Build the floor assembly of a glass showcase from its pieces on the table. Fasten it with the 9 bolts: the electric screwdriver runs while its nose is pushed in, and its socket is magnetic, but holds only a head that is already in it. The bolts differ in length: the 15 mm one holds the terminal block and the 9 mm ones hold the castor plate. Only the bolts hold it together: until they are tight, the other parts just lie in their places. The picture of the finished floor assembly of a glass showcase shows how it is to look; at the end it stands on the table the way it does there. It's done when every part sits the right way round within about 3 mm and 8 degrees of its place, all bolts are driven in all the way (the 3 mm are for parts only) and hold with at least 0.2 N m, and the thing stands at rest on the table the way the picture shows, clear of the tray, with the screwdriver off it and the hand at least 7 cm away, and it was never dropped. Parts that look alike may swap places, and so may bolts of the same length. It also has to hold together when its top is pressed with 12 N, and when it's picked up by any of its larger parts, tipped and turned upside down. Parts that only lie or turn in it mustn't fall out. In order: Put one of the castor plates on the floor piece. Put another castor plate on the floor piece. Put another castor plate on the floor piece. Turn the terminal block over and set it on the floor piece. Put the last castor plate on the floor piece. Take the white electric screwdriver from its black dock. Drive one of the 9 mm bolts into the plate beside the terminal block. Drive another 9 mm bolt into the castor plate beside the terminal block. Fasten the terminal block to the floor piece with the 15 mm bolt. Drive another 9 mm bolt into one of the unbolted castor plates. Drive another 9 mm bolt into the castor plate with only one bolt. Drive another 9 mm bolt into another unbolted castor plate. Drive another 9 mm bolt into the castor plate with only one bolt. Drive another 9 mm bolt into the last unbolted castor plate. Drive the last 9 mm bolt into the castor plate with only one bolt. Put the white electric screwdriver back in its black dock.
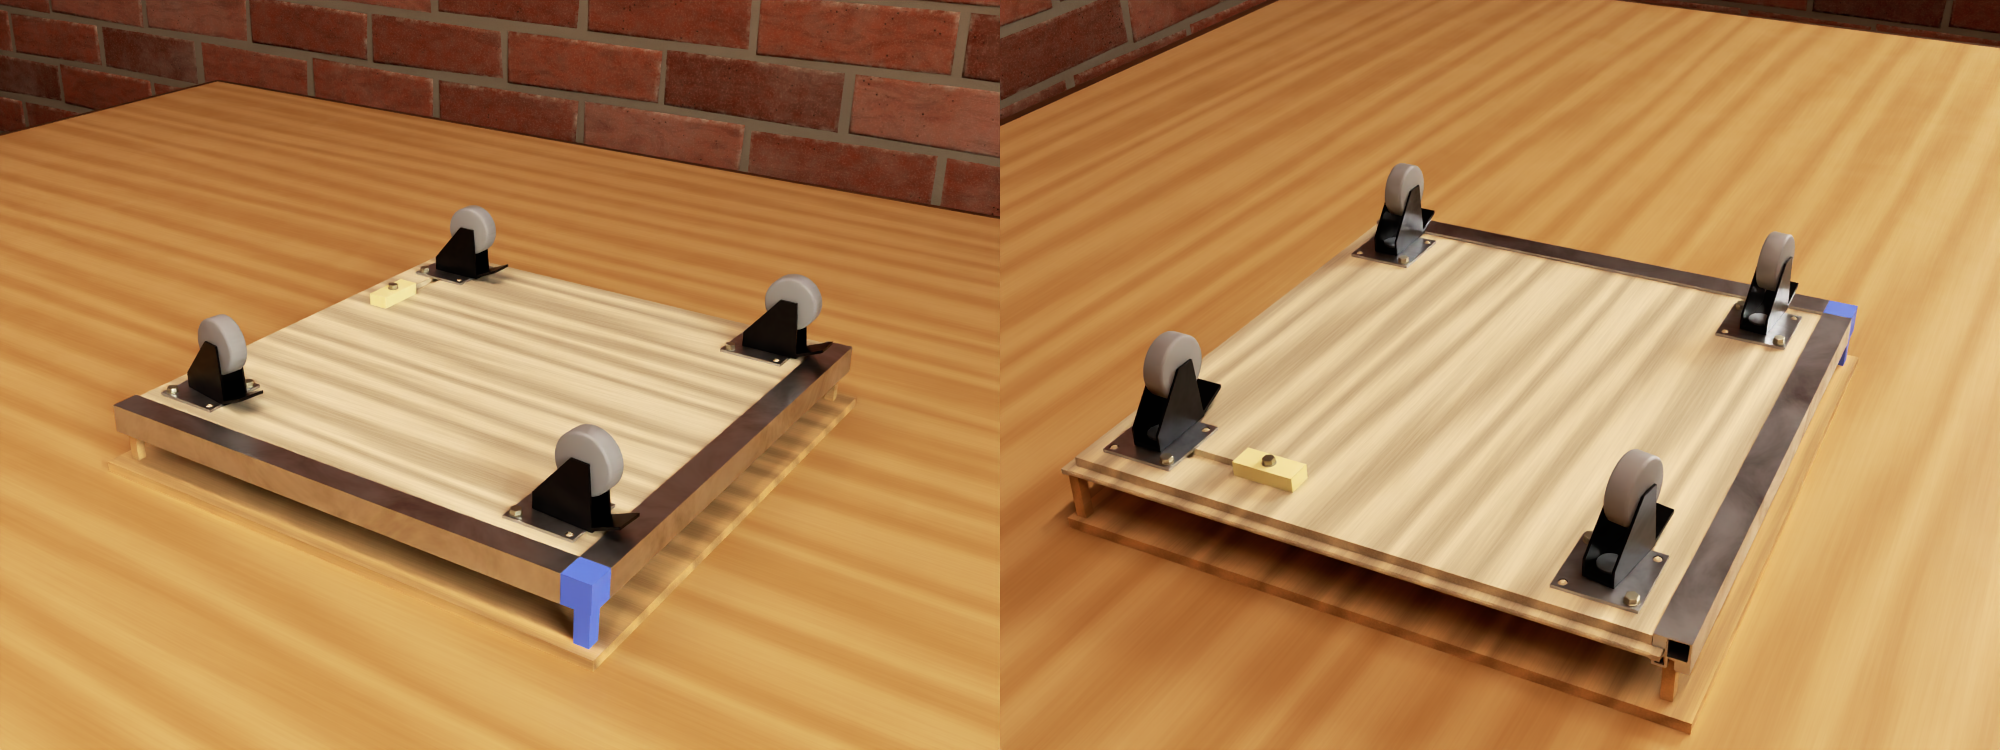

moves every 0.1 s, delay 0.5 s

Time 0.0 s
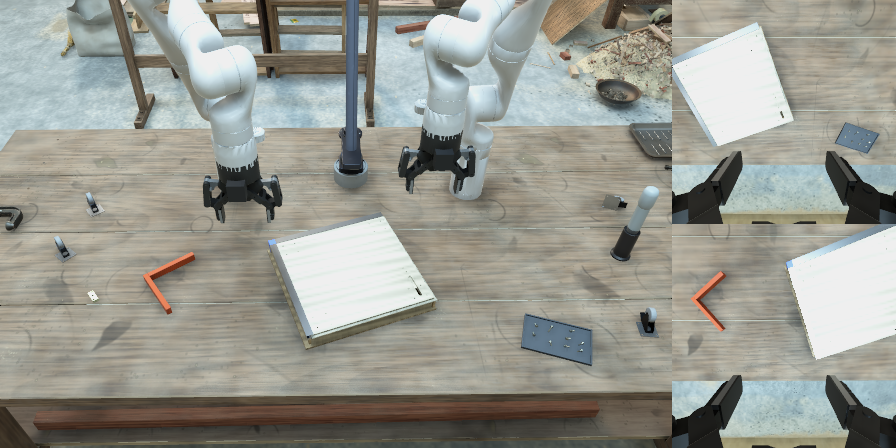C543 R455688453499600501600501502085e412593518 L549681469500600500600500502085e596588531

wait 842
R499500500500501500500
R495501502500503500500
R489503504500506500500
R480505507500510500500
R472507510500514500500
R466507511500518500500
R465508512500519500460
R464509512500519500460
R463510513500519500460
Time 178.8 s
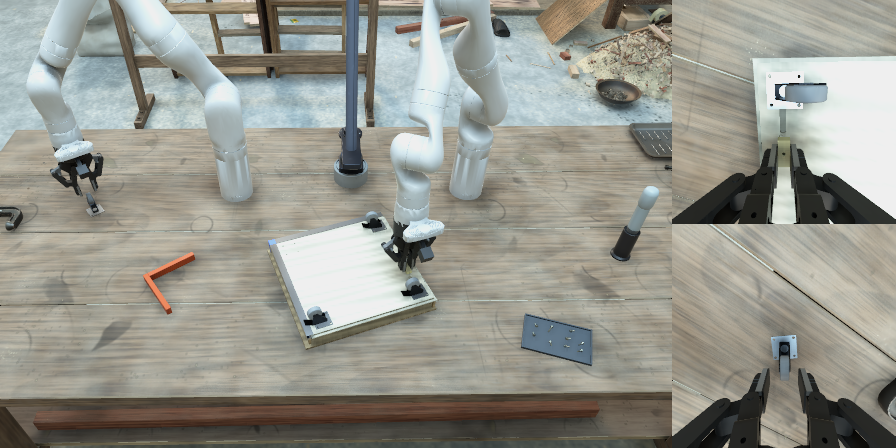C543 R329743543501600499418501442032e373597556 L540744476502600497406501466012e556599520

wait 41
R500502500 L500501500501500500500
R499503499 L501502500501500501500
R500507499 L501504499501500501500
R499510499 L501505500502499501500
R500514500 L500505500
R500515500 L500504500
R500513500 L500503500
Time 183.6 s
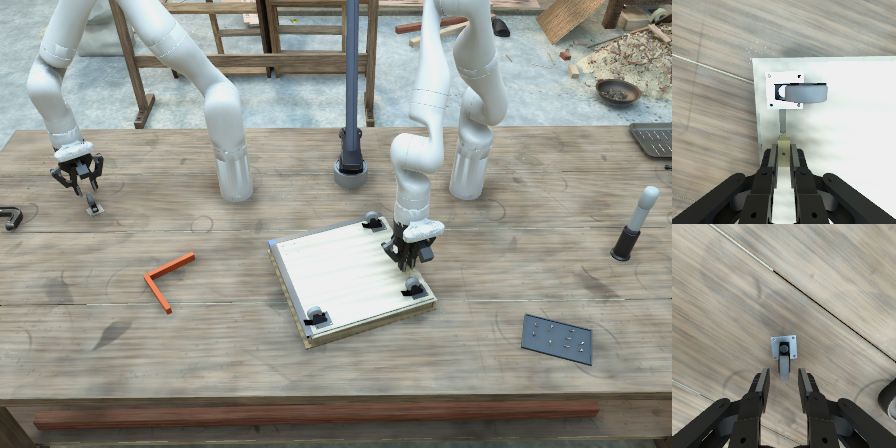C543 R329744543501600500418501442032e373597556 L540744476502600498406501466012e556599520

R501511500 L500502501
R499507500
R501505500
R500502500
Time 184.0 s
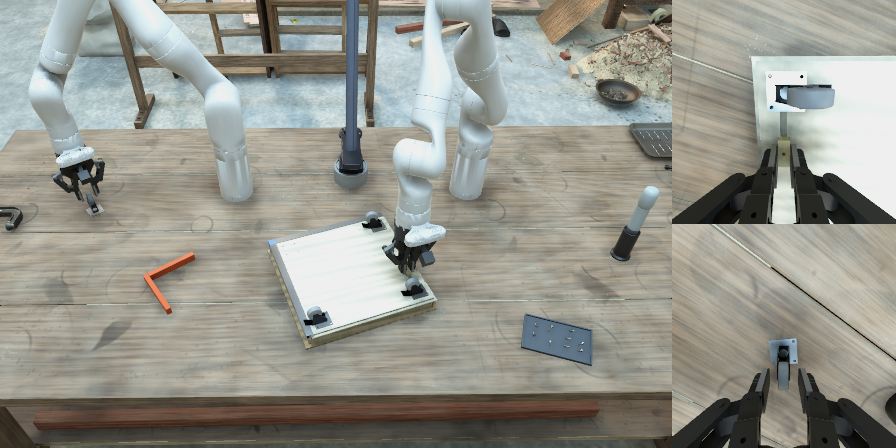C543 R329748543501600500418501442032e370599555 L540746476500600500406500465012e557600517

hold
hold
R500500500500500500468
hold
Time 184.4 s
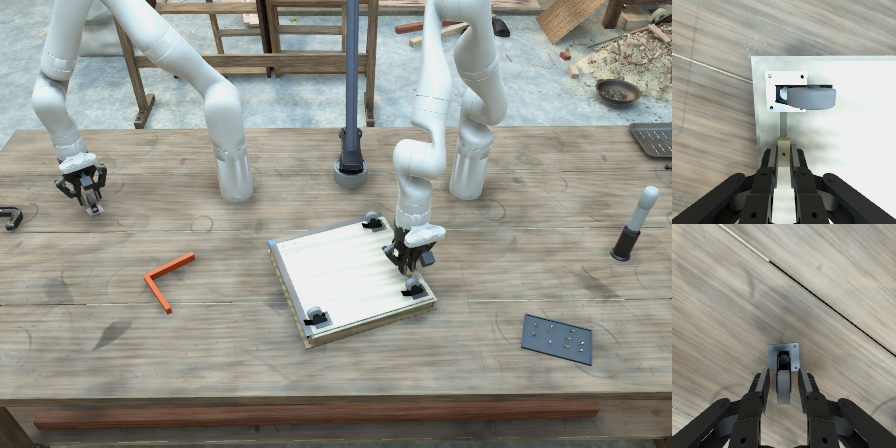C543 R329752543501600500418501442032e366602555 L540746476500600499406500465012e556601517

hold
R499500500
hold
hold
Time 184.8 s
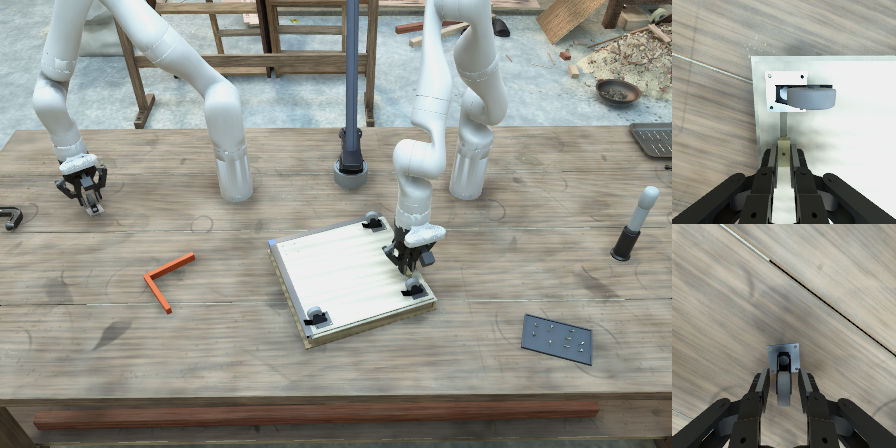C543 R329753543501600500418501442032e366602555 L540746476500600499406500465012e556601517

hold
hold
hold
hold
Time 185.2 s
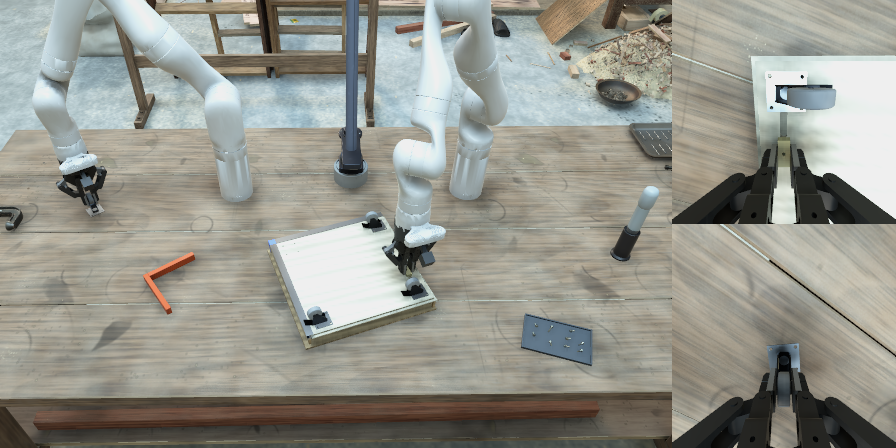C543 R329753543501600500418501442015e366602555 L540746476500600499406500465012e556601517

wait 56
L500502500500500500514
L500502500500500500512
hold
hold
L501500501
R500497500 L500496501
R501494500 L501491500
R502489497500499500500 L503482499501501500500
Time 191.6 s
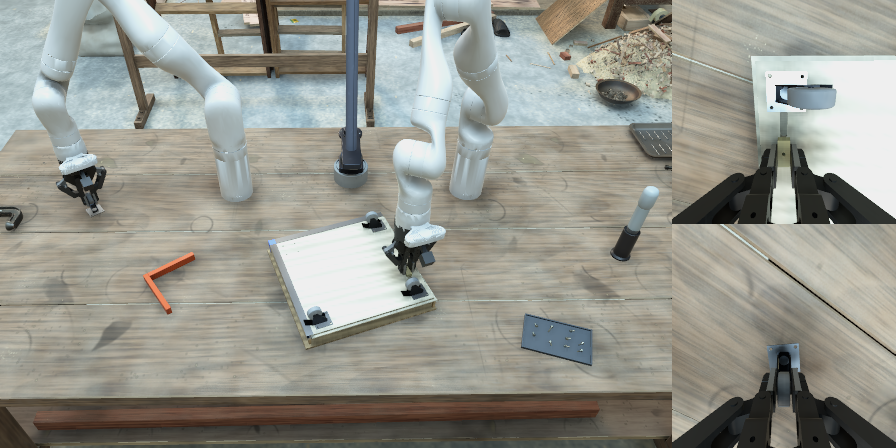C543 R329753543501600500418501442015e366602555 L540746476501600499406500465022e556601517

R505485494500498500500 L508476501502502499500
R511483487500496500500 L519474502504504498500
R519484479500493500500 L530477504507505497500
R529487471500490500500 L543482504509507496500
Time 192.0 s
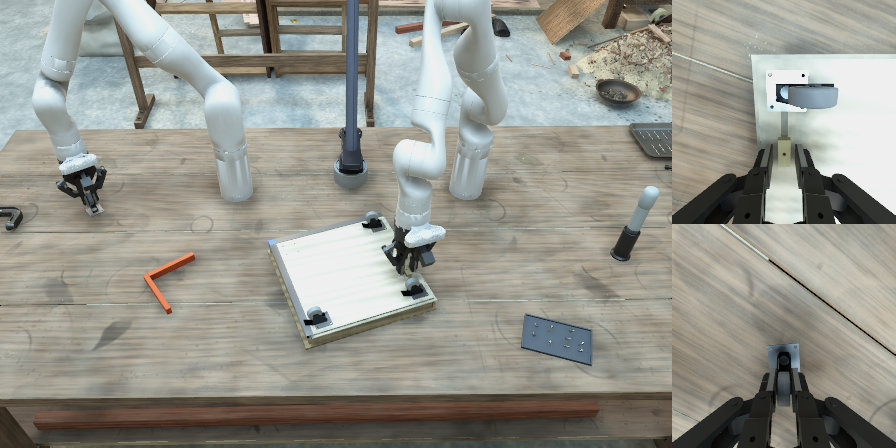C543 R329752543501600500418501442015e366602555 L540746476501600500406500465024e556600517

R533487466500489500500 L550486506512509495530
R538488466501488499500 L555489507513510495500
R540489467500487500500 L556490507514510495500
R540490469500487500500 L557491507514510496500
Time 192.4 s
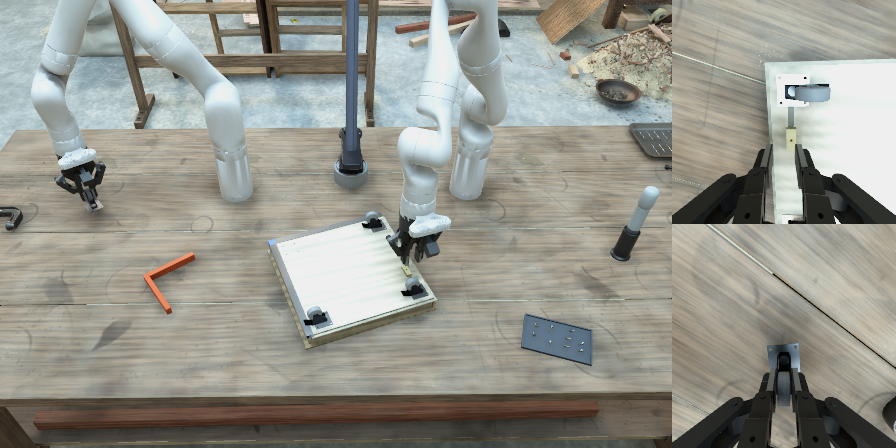C543 R331747540501600499420500440015e371599555 L544737476502600502405502468024e561597521

R541490470500488500500 L557492507514510496500
R542490471500488499500 L557492507514509496500
R545492473500487499500 L556493507515509496500
R545492475500487500500 L556494507515509497500
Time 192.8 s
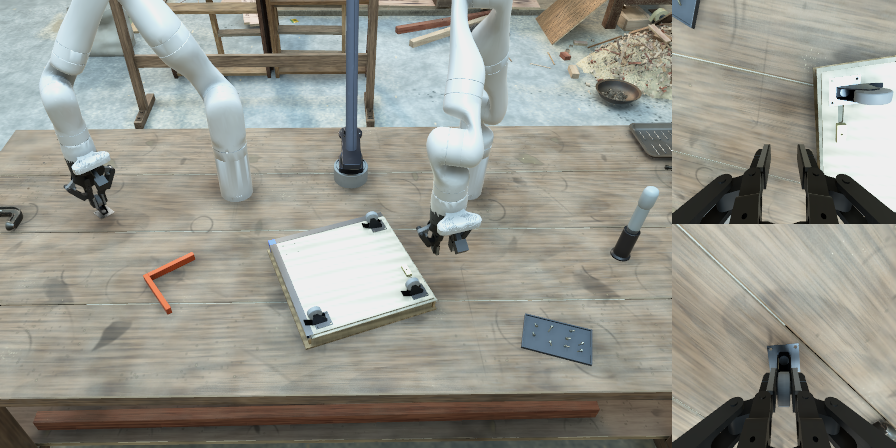C543 R344741527501600500430501428015e381594549 L563730478509598516403512480041e569595519

R546493478500487500500 L556497508515509498500
R547493480499487500500 L557497508515509498500
R549495481500487499500 L556497508515508498500
R549495482500488499500 L556498507515508498500
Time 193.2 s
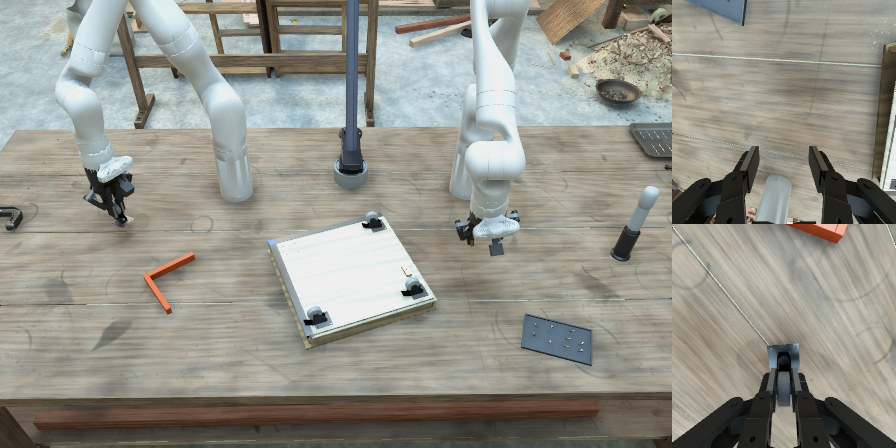C543 R362737514501600501444501417015e392590545 L587726481518593532402520497054e576598512

R550496484500488499500 L556499506516508499500
R551496485499487500500 L556500506516508499500e516525472
R552498487500487499500 L556500507515507499500
R554499491500487499500 L556501508515507500500
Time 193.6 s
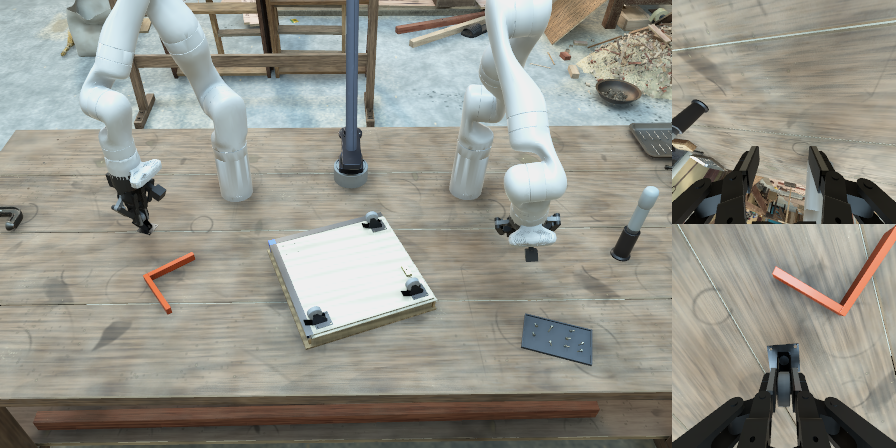C543 R381734504501600501461501408015e401587543 L610724484526584548403521515054e582603502

R555498492500488499500 L556501508516507500500
R556498495500488500500 L555502508516506500500
R556499497500488499500 L554503507516506500500
R556501499500487499500 L548504507514505501500
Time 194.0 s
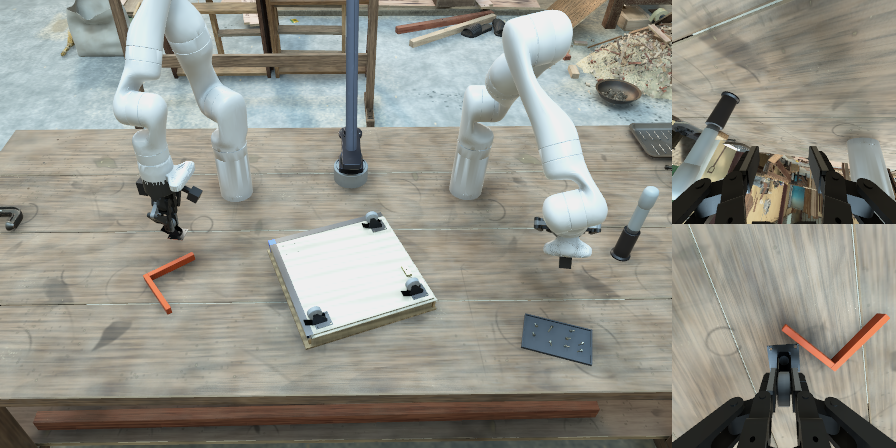C543 R401732497500600501478501402015e409586541 L634723487533572562406518530054e590612491

R556501498500488499500 L539506505511504501500
R556501499500488499500 L526506503508503500500
R556502500500489499500 L514508501505502500500
R552506503500490500500 L506506500
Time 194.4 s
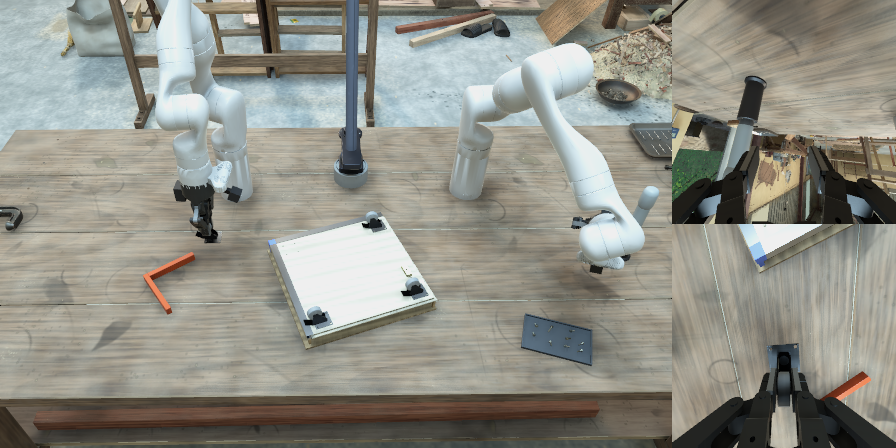C543 R424732493500600501496501400015e414586538 L657723490539557573409509541054e600624481

R544509503500491500500 L503504500
R530513503500494499500
R517515502500497499500 L499501499
R507514501
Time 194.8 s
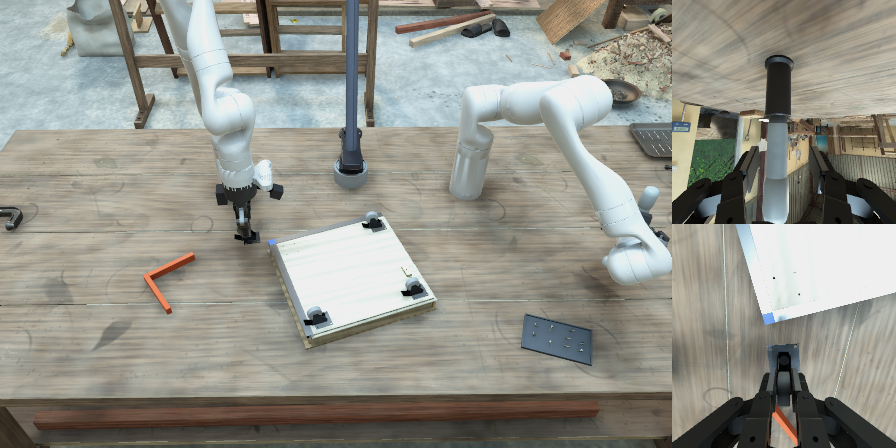C543 R448732493500600501514501401015e421587530 L674725492542544579412501547054e609635474

R502509501
R500505500
hold
hold
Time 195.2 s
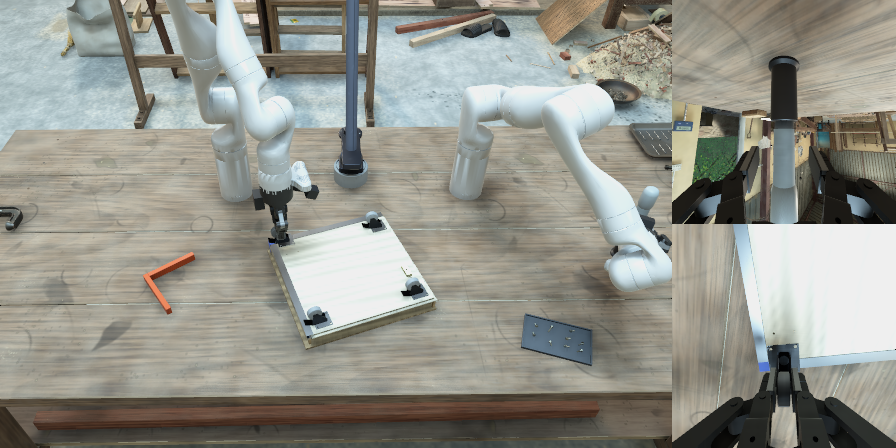C543 R466736494500600502526502404015e429591521 L676727492543543580412500548054e609638473

hold
hold
hold
hold
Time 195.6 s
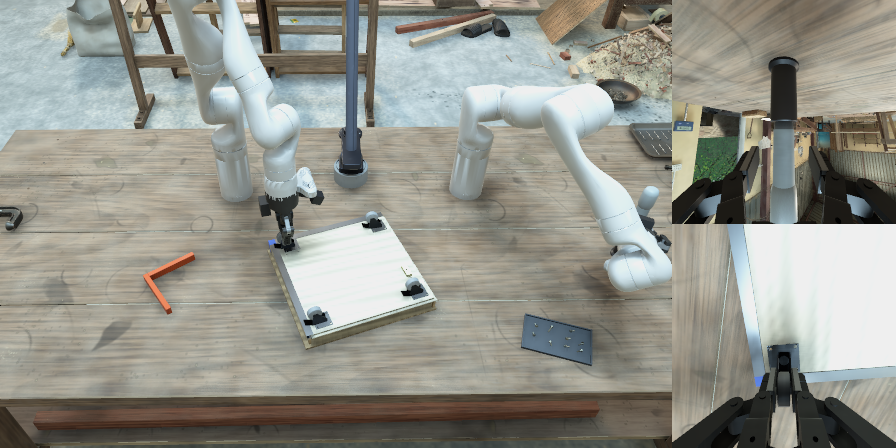C543 R468740494501600502527502404015e432593517 L675727492543543579412500548054e609638473

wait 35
R500500500
R500501500
R500503500
R500503501500499500500
R500503501
R500503500
R499504500
R500503500
R500502500
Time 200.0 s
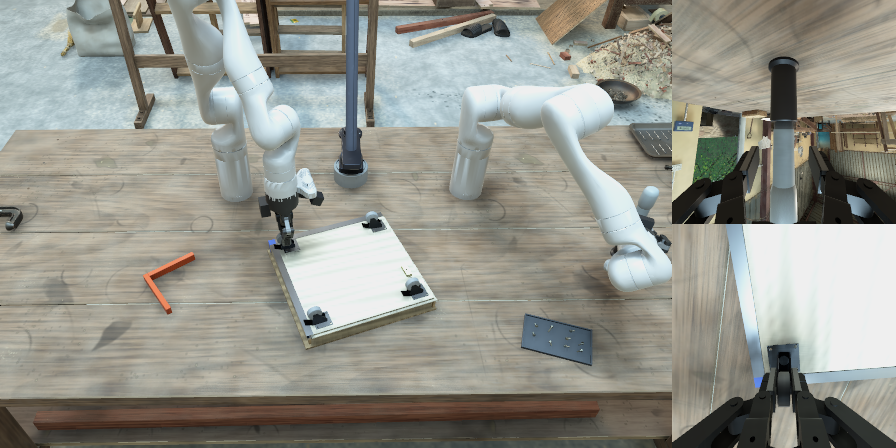C543 R468741494501600502527502404015e432593516 L675727492543543579412500548054e609638473

R500502500
hold
R500501500500500500500
hold
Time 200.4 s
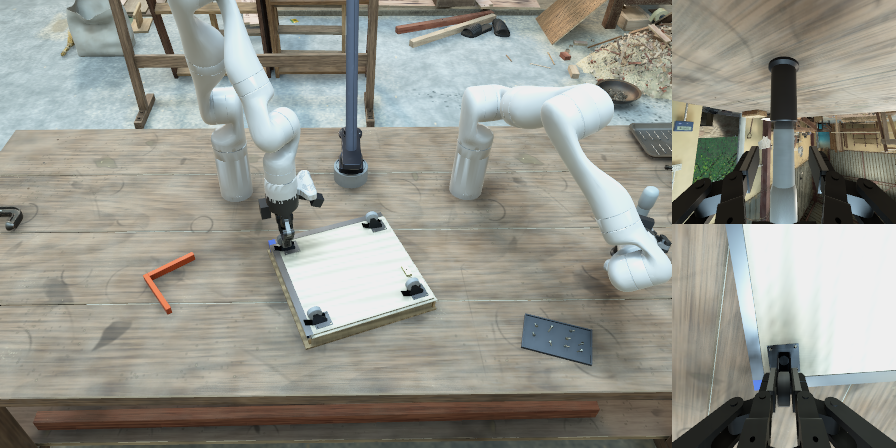C543 R468742494501600502528502404015e433593515 L675727492543543579412500548054e609638473

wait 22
L501501502
L502502504
L504504507
L506505510
L507506513
L508507514
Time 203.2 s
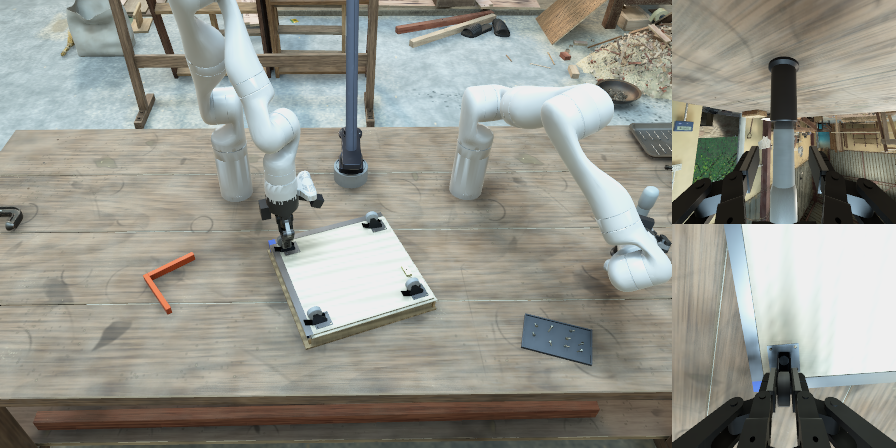C543 R468743494501600501528501404015e433594515 L675727492543543579412500548054e609638473

L506506512
L505505510
L503503507
L503502505
